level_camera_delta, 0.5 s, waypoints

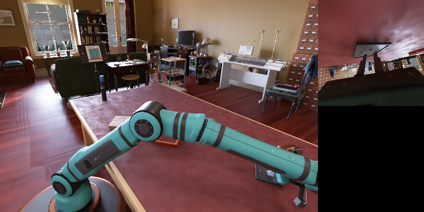R 463 543 594, -7 62 78, -100 0 -9, 16. Base. Camera 578, 0 38 92, 100 0 0

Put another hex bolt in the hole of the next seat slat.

R500504501501500500503 B500500500
